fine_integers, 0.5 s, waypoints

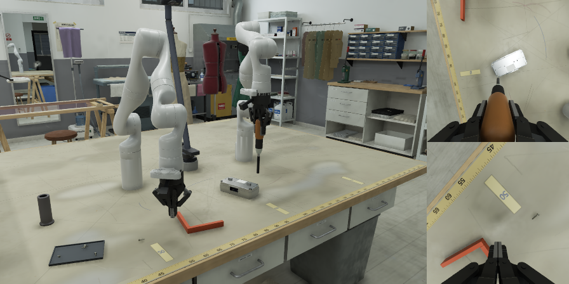R 540 -390 98, -3 2 -100, -70 -71 0, 0. L 449 66 288, 0 0 -100, -99 14 0, 36. Camera 1424 -866 599, -78 56 -27, 58 81 0
54045,-38964,9760,-28993,11866,502,0,44918,6606,28752,20650,-23655,-44,3596

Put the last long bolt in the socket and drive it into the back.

50965,-45424,7350,-24179,19758,446,1500,44919,6579,28867,20653,-23656,-47,1972
